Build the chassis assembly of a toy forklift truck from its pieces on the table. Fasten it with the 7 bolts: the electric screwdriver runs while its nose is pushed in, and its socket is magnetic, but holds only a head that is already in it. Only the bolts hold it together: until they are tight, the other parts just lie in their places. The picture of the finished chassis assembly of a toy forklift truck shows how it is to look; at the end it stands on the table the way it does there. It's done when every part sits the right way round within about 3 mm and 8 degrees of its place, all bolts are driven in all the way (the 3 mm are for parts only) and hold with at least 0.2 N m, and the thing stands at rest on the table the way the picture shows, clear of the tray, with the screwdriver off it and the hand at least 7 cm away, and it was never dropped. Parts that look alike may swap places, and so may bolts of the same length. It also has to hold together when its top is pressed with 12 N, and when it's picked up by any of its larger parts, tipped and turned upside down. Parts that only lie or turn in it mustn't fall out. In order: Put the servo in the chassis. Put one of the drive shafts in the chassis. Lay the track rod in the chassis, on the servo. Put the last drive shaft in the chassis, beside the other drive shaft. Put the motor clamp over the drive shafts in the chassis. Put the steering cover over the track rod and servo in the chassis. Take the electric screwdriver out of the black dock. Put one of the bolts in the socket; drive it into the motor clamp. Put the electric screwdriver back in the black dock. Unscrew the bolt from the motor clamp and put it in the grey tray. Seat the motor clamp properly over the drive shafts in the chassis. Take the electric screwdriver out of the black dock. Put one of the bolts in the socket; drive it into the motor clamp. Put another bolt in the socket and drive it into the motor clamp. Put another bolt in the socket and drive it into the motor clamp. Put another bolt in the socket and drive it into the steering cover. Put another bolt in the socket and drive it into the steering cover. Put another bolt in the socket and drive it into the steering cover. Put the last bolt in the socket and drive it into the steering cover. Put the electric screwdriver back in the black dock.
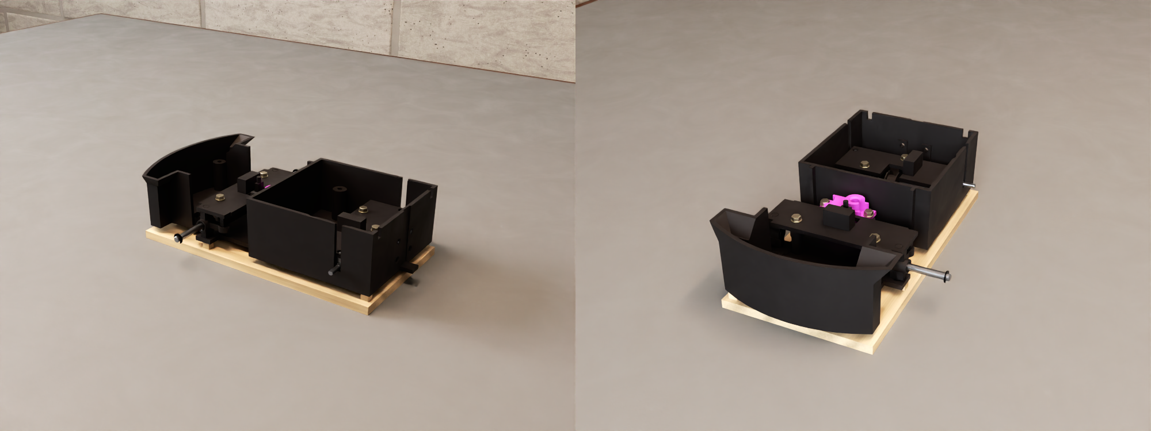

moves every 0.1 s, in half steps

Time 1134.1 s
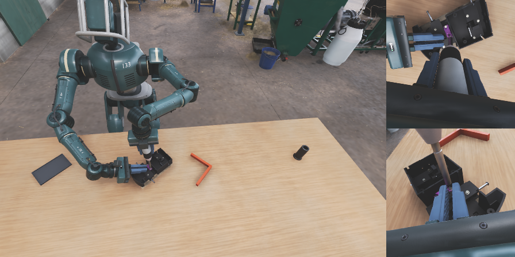C549 R450702357588537530532500405007e351665393 L454672360500600500599500516037e497633420

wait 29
R497500499 L500494500
R487490496 L500480500
R472480494499500503500 L500462500
R451468501497500508500 L501444502e495458503
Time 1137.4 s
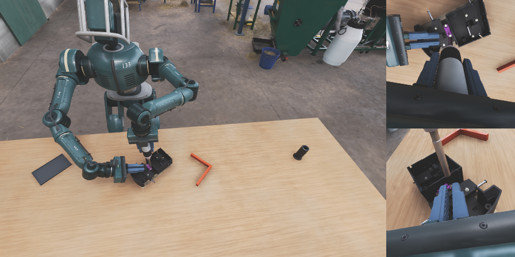C549 R446700356587539530532500405007e348664393 L454666360500600501599500516037e496631420

R430468513495500516500 L513436504500498500500e501446511
R417474527491500525500 L541444510500492500500e517450525
R409484538489500531500 L570462513500486500500
R407484542488500533500 L591476516500484500500
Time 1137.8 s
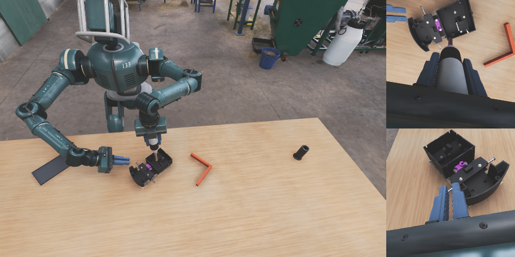C549 R428695363578557526531499405007e327652391 L465656362500600501597500523037e500622424

R404482541489500535500 L599484517500484500500
R405486542489498535500 L600488518500484500500
R403488543489498535500e439424525 L600488518499482498500
R399484541490498537500 L598488515499482498500
